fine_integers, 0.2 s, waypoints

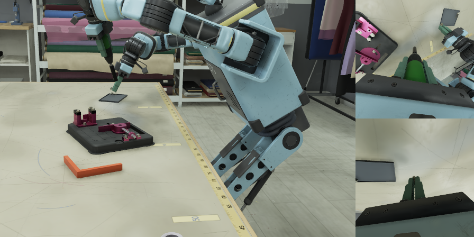R 501 -247 78, 44 4 -90, -2 100 4, 5. L 540 11 281, -27 -32 -91, -48 -77 41, 36. Base. Camera 567 1636 488, -18 -94 -28, -98 18 4
50102,-24719,7827,-209,26821,552,459,54036,1080,28055,26295,-7676,-2396,3565,0,0,0

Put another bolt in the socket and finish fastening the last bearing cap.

50044,-19530,9138,-1352,25255,333,0,54059,1103,28122,26286,-7670,-2400,0,-1,22,0
